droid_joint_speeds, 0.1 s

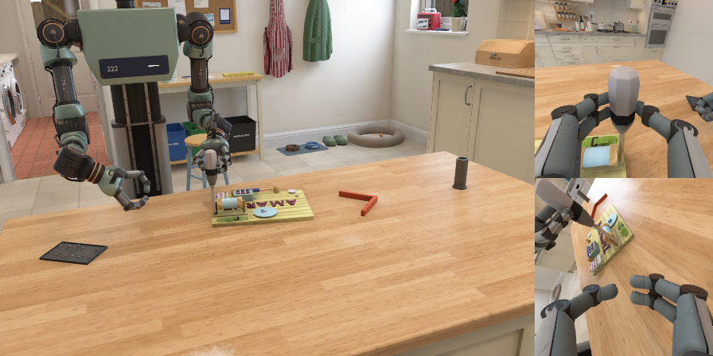R joints 15 -2 78 53 -93 53, 500 -30 106, -1 82 -57, 65 -43 -63, 14, tips 0 -16 129, 12 15 130, -12 15 130. L joints -20 -1 116 41 -29 46, 517 160 175, 90 -32 -28, -34 -94 0, 27, tips 0 21 144, 12 -23 146, -12 -23 146. Torso joints 762. Base. Camera 1845 -94 617, -89 29 -34, 32 95 -4

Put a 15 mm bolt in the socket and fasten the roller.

[0.00, 0.00, 0.00, 0.00, 0.00, 0.00, 0.89, 0.000, 0.000, 0.000, 0.000, 0.000, 0.000, 0.000, 0.000, 0.000, 0.01, 0.04, -0.05, 0.06, 0.04, -0.03, 0.90, 0.000, 0.000, 0.000, 0.000, 0.000, 0.000, 0.000, 0.000, 0.000, 0.000, 0.000, 0.000, 0.00]
